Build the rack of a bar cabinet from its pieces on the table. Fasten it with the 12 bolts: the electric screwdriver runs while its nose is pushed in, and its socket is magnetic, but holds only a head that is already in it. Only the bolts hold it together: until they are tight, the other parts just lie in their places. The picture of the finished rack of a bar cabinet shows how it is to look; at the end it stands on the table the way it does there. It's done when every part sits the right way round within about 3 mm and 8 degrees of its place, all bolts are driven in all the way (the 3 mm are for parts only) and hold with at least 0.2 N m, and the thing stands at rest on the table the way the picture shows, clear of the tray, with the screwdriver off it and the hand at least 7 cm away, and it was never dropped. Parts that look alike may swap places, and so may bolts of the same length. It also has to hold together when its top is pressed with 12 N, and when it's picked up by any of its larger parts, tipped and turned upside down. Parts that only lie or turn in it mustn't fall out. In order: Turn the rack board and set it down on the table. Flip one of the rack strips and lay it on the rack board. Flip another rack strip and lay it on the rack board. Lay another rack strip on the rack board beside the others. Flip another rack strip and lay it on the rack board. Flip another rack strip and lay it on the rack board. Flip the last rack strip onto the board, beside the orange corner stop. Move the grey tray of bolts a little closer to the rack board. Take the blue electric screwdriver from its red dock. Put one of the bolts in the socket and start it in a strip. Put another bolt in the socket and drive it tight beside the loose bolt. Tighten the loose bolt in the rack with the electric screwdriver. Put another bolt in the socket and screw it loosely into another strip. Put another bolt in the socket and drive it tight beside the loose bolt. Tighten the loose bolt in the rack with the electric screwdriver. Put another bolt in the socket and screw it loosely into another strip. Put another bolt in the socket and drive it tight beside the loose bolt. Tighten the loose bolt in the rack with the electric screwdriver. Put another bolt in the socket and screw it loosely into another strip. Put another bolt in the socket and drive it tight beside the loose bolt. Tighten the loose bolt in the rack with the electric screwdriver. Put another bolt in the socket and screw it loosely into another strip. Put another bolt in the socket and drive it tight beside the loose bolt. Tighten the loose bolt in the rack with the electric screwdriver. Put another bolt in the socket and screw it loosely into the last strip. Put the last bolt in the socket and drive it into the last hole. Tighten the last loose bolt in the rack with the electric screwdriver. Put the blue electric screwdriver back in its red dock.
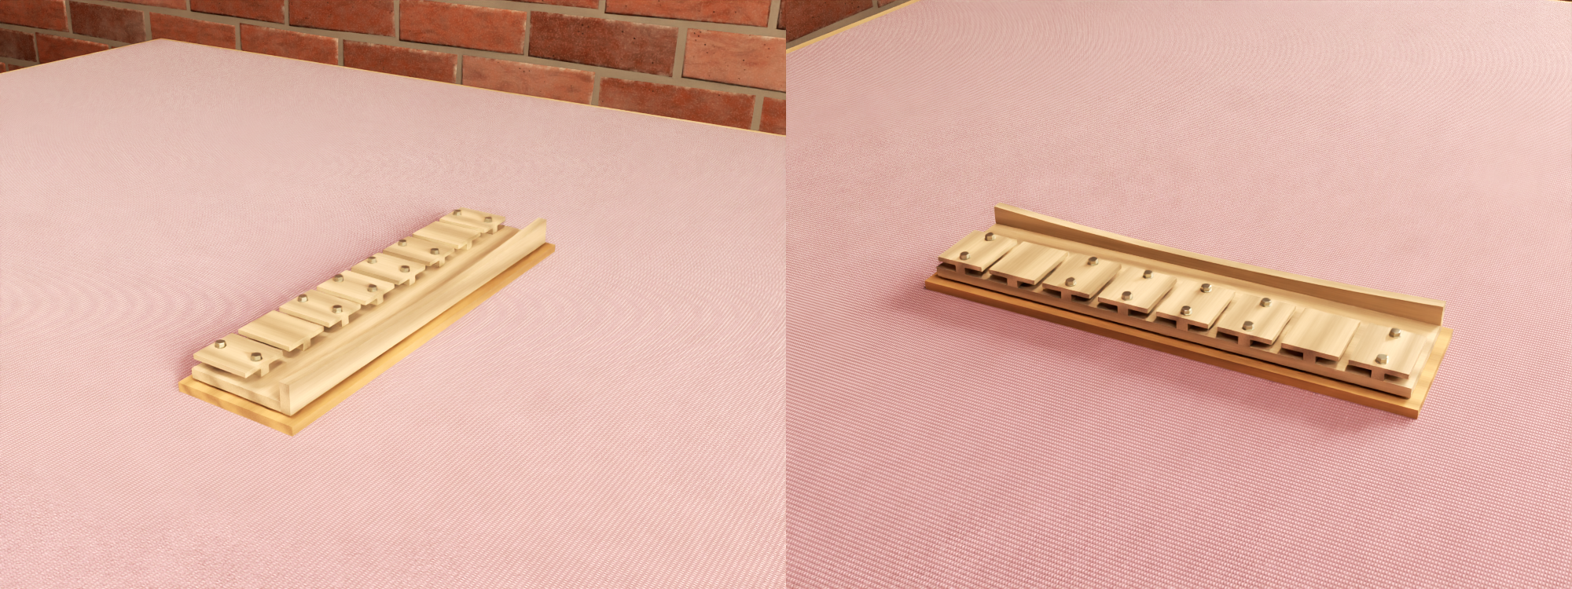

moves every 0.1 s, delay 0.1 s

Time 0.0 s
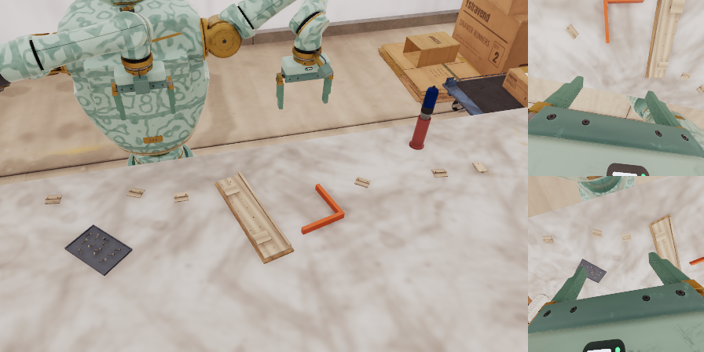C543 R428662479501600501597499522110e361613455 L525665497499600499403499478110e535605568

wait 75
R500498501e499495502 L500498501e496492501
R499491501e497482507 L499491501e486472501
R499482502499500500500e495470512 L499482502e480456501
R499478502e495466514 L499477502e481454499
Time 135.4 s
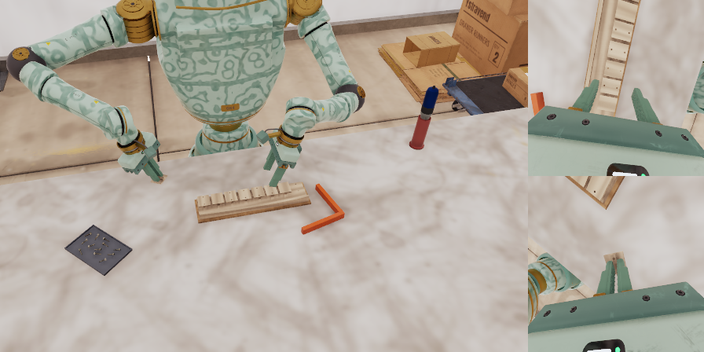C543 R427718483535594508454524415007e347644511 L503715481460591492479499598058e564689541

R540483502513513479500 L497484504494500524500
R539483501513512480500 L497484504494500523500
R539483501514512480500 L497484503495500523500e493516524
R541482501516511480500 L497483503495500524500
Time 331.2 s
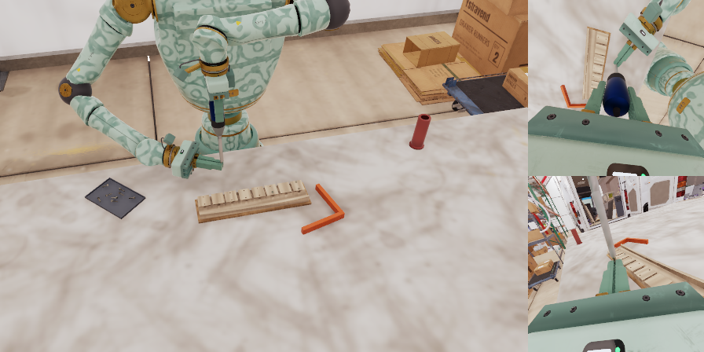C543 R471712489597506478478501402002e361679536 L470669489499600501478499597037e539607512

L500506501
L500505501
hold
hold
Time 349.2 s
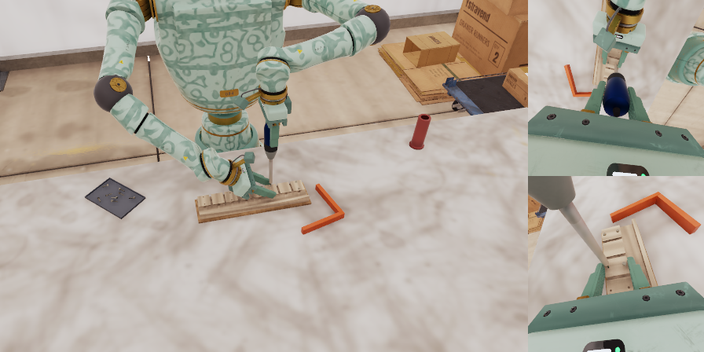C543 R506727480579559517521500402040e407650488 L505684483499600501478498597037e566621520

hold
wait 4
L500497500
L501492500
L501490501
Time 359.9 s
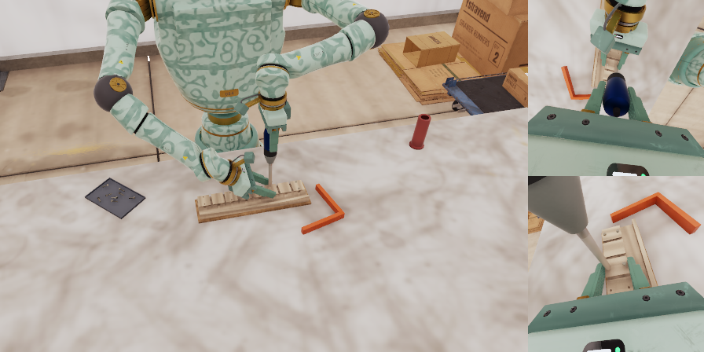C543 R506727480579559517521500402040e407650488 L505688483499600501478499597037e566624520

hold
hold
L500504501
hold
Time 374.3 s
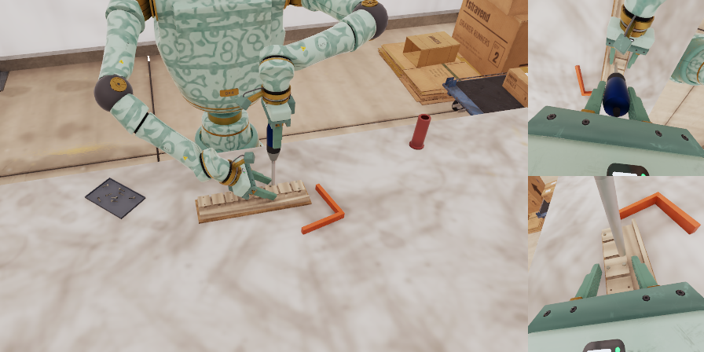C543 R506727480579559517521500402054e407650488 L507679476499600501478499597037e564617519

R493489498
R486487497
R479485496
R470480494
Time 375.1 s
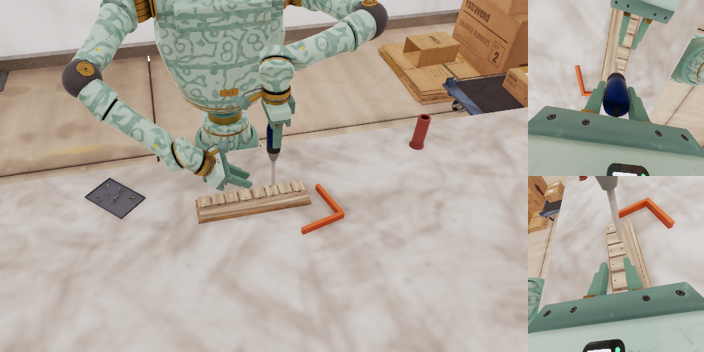C543 R487714476579559517521500402015e389639487 L507679476499600501478499597037e564617519

R454486497
R453487497
R453488497 L500498501
R451490497
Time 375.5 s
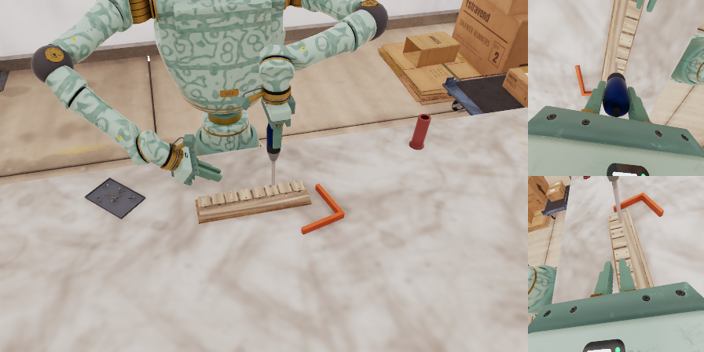C543 R467708474579559516521499402013e372632493 L507679476499600501478499597037e564617519

R451492497500500502500e471487519
R453497498500501511500
R454501499500503520500e486473510
R455505500500504524500e488476510
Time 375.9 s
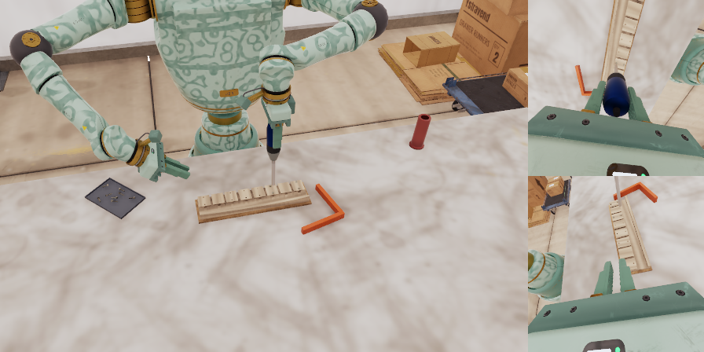C543 R449705473577562516520500402013e359626500 L507679476499600501478499597037e564617519

R454506501499505525500e491478509
R453505500499505525500e492480509
R452505500498506525500e492485509
R452508500497506525500e493491508
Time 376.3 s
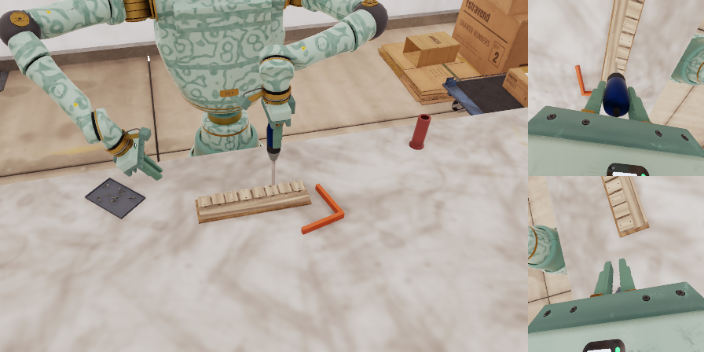C543 R429707473553584511513505401013e354617505 L507679476499600501478499597037e564617519

R454513501497506525500e495498505
R459520504496507526500e500504499 Le499497501
R467528506496507524500e505511494
R478531506496505516500e506517492
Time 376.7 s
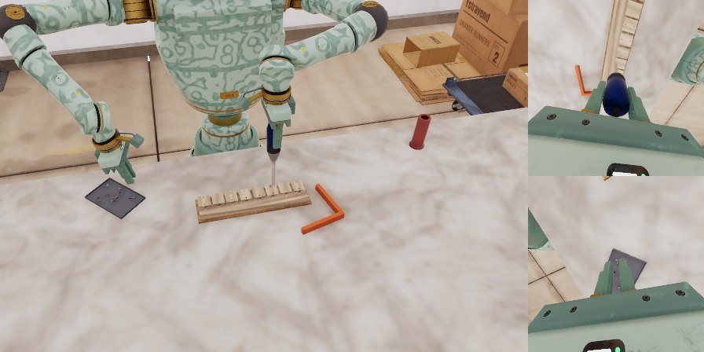C543 R407713474516599503500503400013e352616508 L507679476499600501478498597037e564618519

R487532506498502510500e504522494
R494524503
R498513502e502511499
R500506502
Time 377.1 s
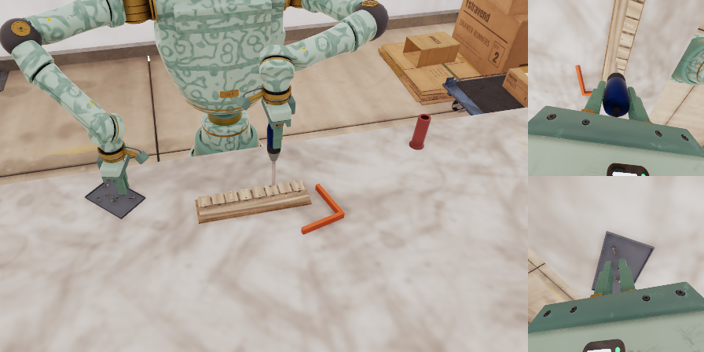C543 R401724476500600500496500400013e354623505 L507679476499600501478499597037e564617519

hold
R500500500
hold
hold
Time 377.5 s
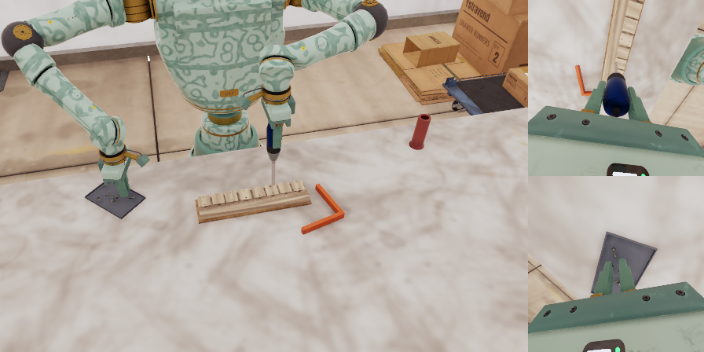C543 R401727476500600499496499400013e354625505 L507679476499600501478499597037e564617519

hold
hold
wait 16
R502501500
R506503500
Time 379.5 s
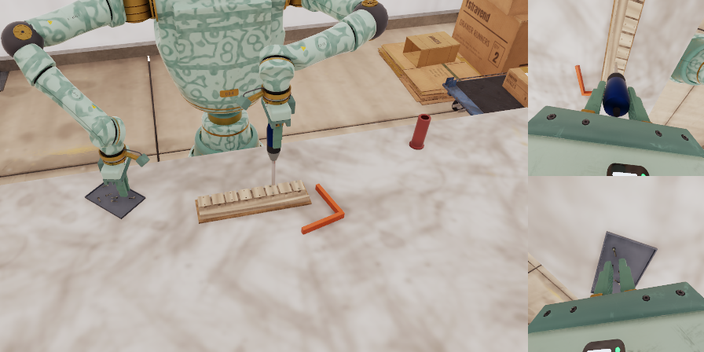C543 R400726476500600499496499400013e354625505 L507679476499600501478499597037e564617519

R508507499e504509496
R504511500
R501512500e500513501
R500507500
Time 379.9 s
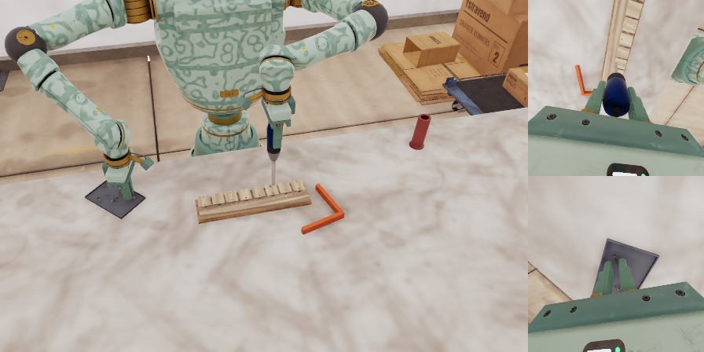C543 R403729476500600499496499400013e355628504 L507679476499600501478499597037e564618519

R500503501
Re499503502
hold
hold
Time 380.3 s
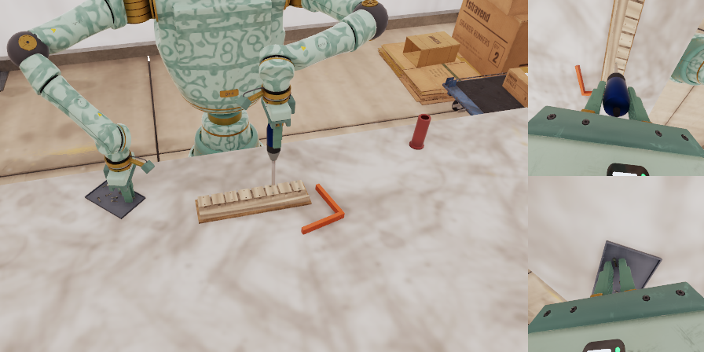C543 R403732476500600499496499400013e355631504 L507679476499600501478499597037e564617519

hold
hold
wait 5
R500499501500500500495
hold
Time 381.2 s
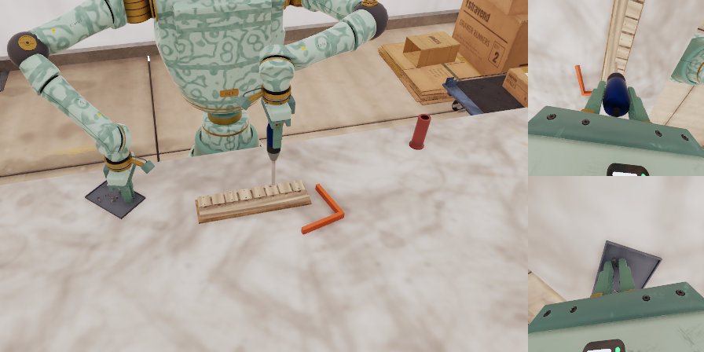C543 R403732476500600499496499400013e355631505 L507679476499600501478499597037e564617519

hold
R500500500500500500497
hold
hold
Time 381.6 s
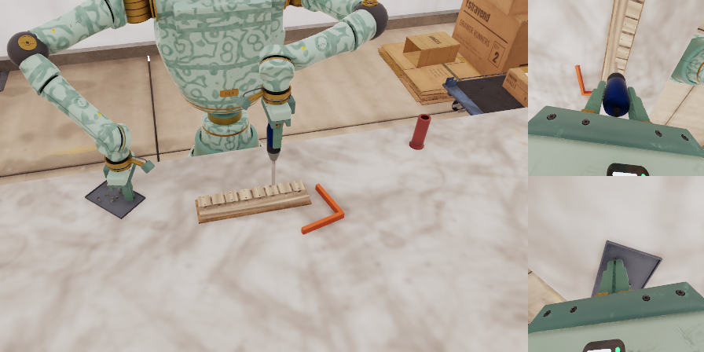C543 R403732476500600499496499400002e355631505 L507679476499600501478499597037e564617519

hold
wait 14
R500498501 L498497501
R500495501 L493495503
R499490501 L488492505
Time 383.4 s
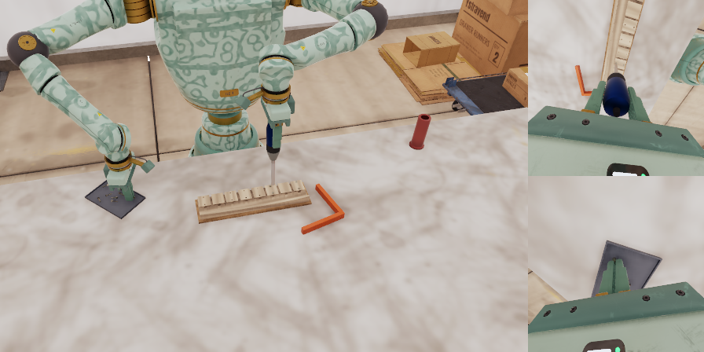C543 R403732476500600499496499400002e355631505 L507679476499600501478499597037e564617519

R499483500 L482489507
R503482500499500498500 L477488509
R509489502498501494500 L475486510
R517496505498501488500 L475486510
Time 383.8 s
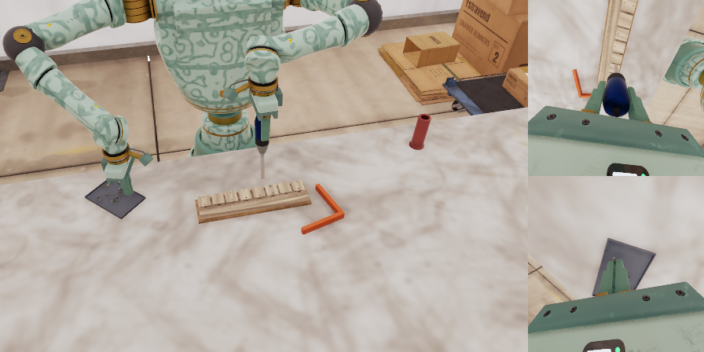C543 R404725476502600498496498400002e353628507 L498675479499600501478499597037e560614517

R524497507497502481500 L476487509
R530495508496503477500 L476487509
R531494509495503475500 L476486509
R531493510495503474500 L476485509
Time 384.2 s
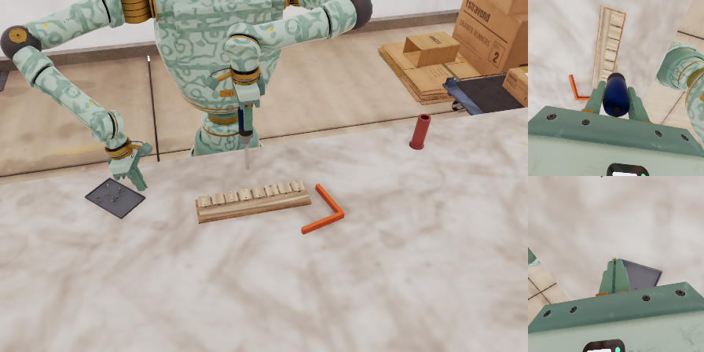C543 R415724478529595493491495400002e348630512 L487669483499600501478499597037e553609515

R531493510496503474500 L475486509
R531492511497502475500 L475487509
R530491511497502475500 L475488508
R529491510497502475500 L478491507
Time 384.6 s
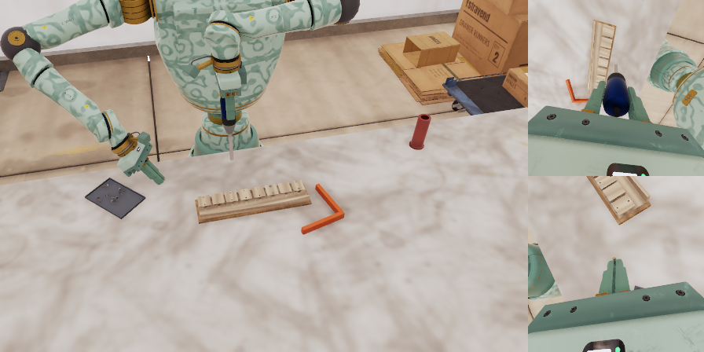C543 R429721483561578487486494401002e344634518 L477664486499600501478499597037e544604513

R525493507497502479500 L485498506
R522493506497502482500 L492504504
R522493507497502482500 L496506503
R521492507497502481500 L498505501
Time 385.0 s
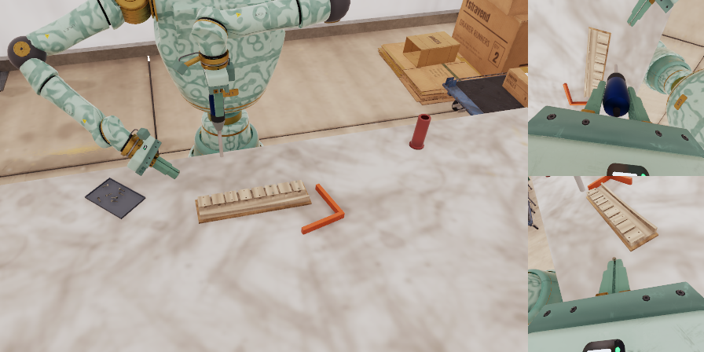C543 R440718486581556483482495402002e343643523 L471664488499600501478499597037e539603513

R521491506498501480500 L499504501
R523490507498501478500 L500503501
R526490508497502476500
R528491507497502478500
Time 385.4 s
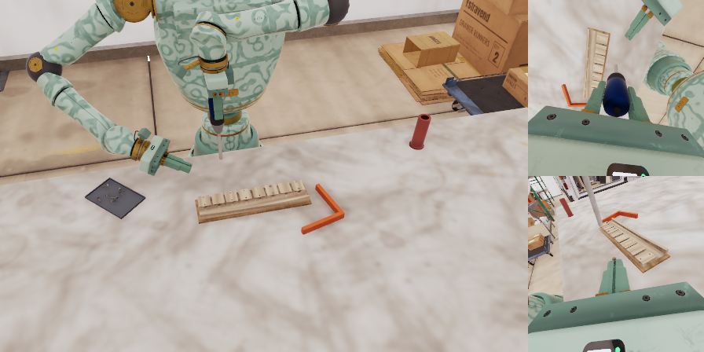C543 R450714488594529480480498402002e345659534 L470667489499600501478499597037e538605512

R532492506498501481500
R535494503499501488500 L500498500
R536497498
R529498497500500499500
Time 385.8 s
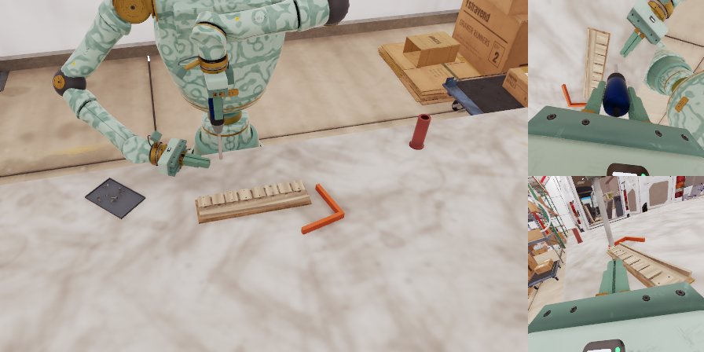C543 R464711490597505478478501403002e356677542 L470666489499600501478499597037e538605512

R519499497
R509500499
hold
R500498501
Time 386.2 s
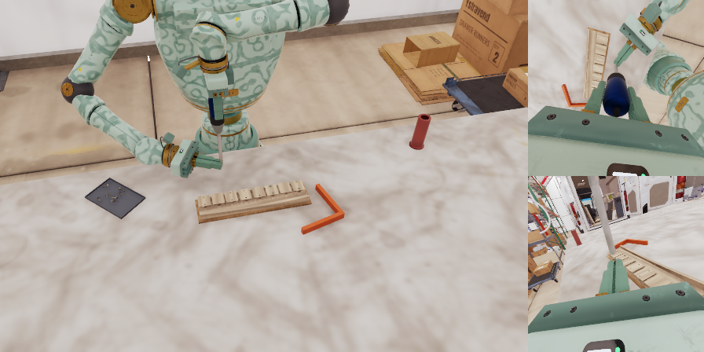C543 R471711489597505478478501403002e361681539 L470666489499600501478499597037e538605512

hold
R500499500
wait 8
L500500501
L499502501
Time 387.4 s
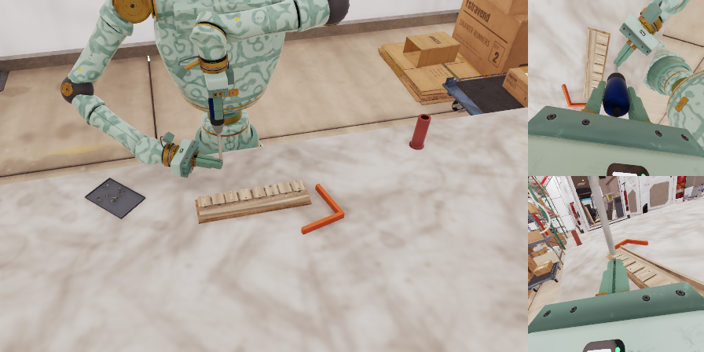C543 R471711489597505478478501402002e361680539 L470666489499600501478499597037e538605512

L499503501
L499503501
L499503501
L500503501
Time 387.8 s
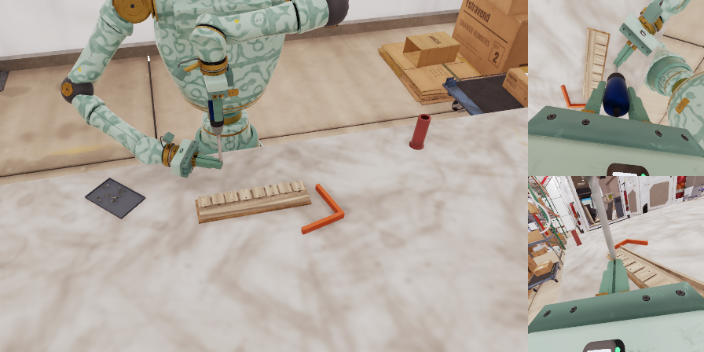C543 R471711489597505478478501403002e361680539 L470668489499600501478499597037e538606512

L500503500
L500504500
L500505500
hold
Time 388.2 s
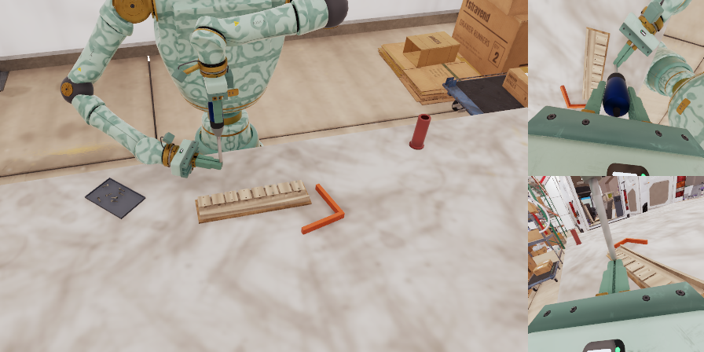C543 R471711489597506478478501403002e361680539 L470669489499600501478498597037e537606512

L500502501
hold
L500500501
L500499501
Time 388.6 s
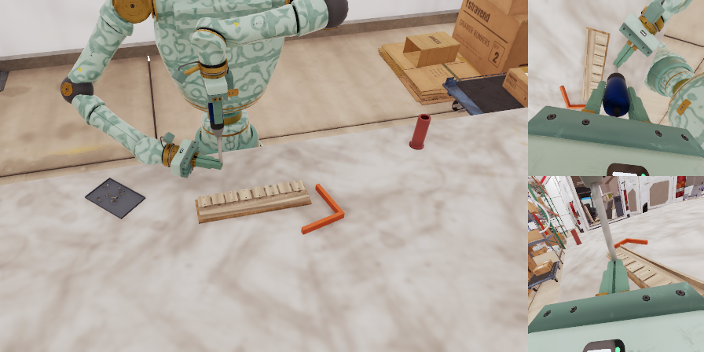C543 R471711489597506478478501403002e361680539 L470670489499600501478499597037e538607512

L500498500
hold
hold
L500500501
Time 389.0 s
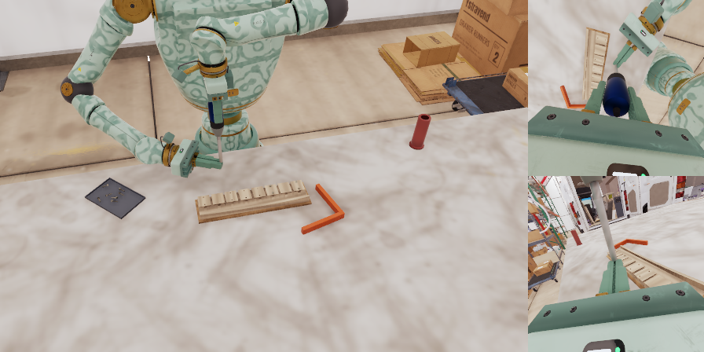C543 R471711489597505478478501403002e361680539 L470669489499600501478498597037e538606512

hold
hold
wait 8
L500503501
L500505501
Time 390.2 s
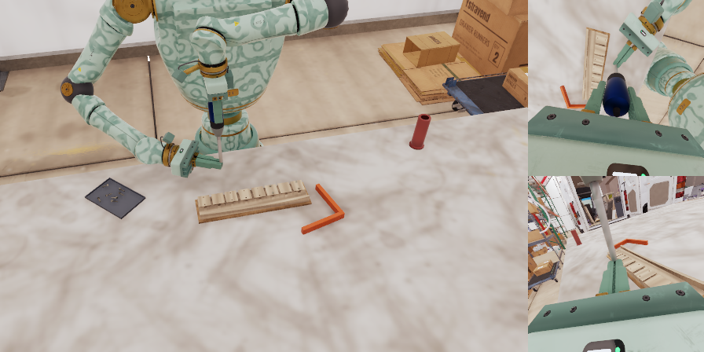C543 R471711489597506478478501403002e361680539 L470669489499600501478499597037e538606512

L500504501
hold
L500502501
hold
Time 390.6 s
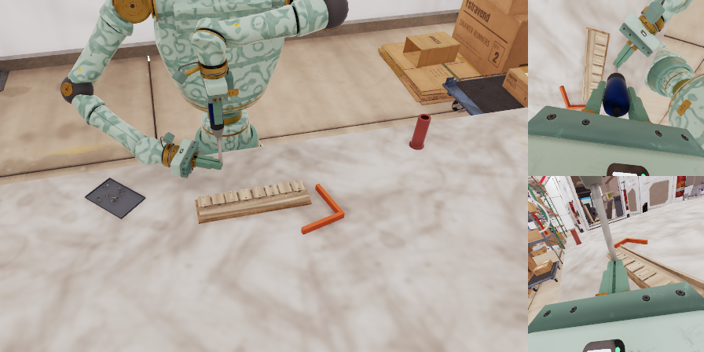C543 R471711489597506478478501403002e361680539 L470670489499600501477499597037e538607511

hold
hold
L500499500
L500497500
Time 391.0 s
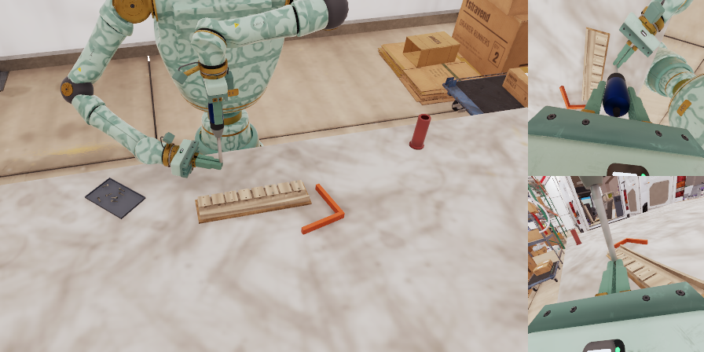C543 R471711489597506478478501403003e361680539 L470670489499600501477499597037e538607511

hold
hold
hold
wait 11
R500499501500500500540 L500500501
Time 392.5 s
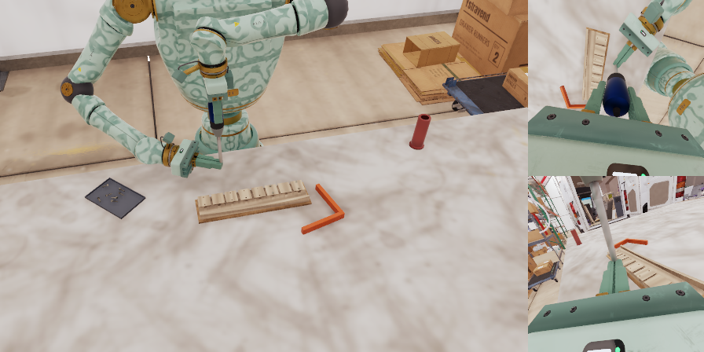C543 R471711489597506478478501403001e361680539 L470669489499600501478498597037e538606512

R500499501500500500540 L500499501
R500499500500500499540 L500497500
R500502499500500500522 L504492498
R501504497500499501500 L510488495
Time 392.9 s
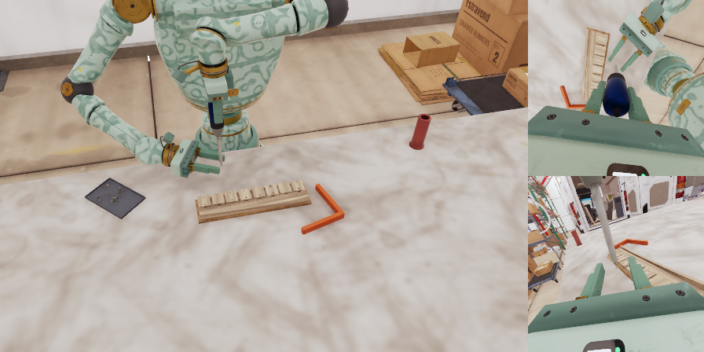C543 R471711489597505478478501403043e361680539 L470669489499600501478499597037e538606512

R510506494500495507500 L518493492
R520508491500490515500 L524501489
R524508489499487519500 L528505487
R522508488499487520500 L528506488
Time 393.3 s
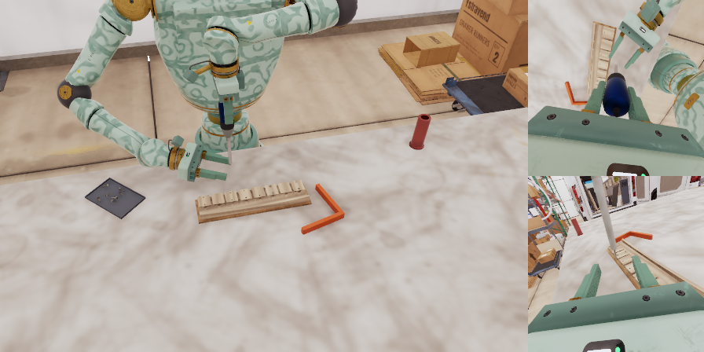C543 R477714486597519488488498401056e363677528 L478668484499600501478499597037e543606513

R521508489500487520500 L526506488
R520508489500486519500e535453440 L525506488
R521508489500485519500 L525507487
R520508490500486519500 L525508487
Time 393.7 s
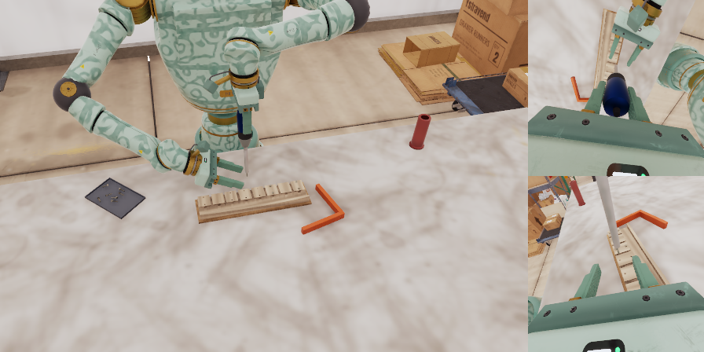C543 R486718481589544507509498400056e375660501 L490671479499600501478499597037e551610514

R519509491499490514500 L522512490
R518511493499495507500 L517517493
R512510497500498503500 L509516496
R505506500 L502511498
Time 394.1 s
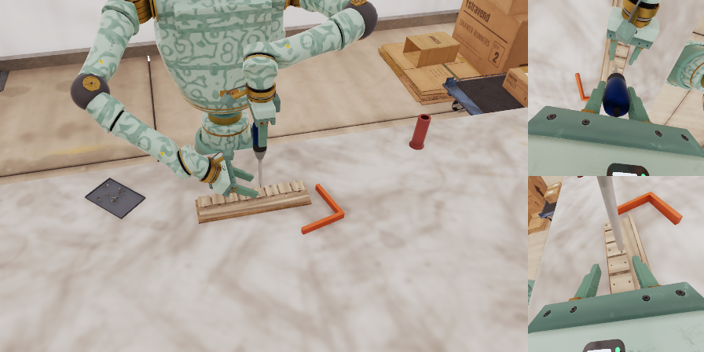C543 R493722478580558517521500402056e392651490 L498677475499600501478499597037e557615515

R501503501 L500505500
hold
hold
hold
R500499501
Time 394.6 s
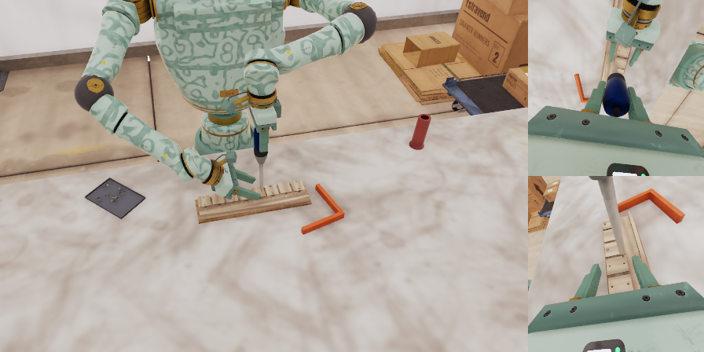C543 R495724477579559518522500402056e394652490 L499681474499600501478499597037e557618515

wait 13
R502501501500500500494 L499499501
R504504502 L498501501
R505506502499500500491 L497502500
R504507501 L497501500
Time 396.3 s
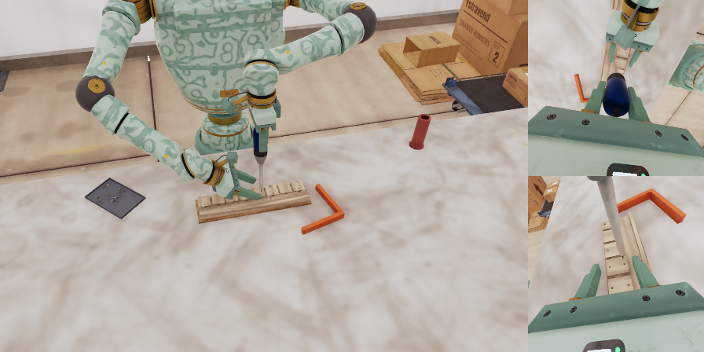C543 R495724477579559517521500402056e395652490 L498681474499600501478499597037e557618515

R502505500 L498500501
hold
R500500501
R500500501500500500460
